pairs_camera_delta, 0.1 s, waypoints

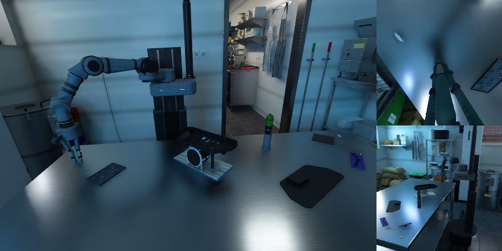R -575 183 948, 5 92 38, 82 -26 51, 15. Base. Camera 512, -5 -93 -37

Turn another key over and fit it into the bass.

position x=+32 y=-25 z=-12 rotation rx=+0.1 ry=+0.3 rz=+0.3 grip=-7 | base forward=+0 left=+1 turn_left=+0.0
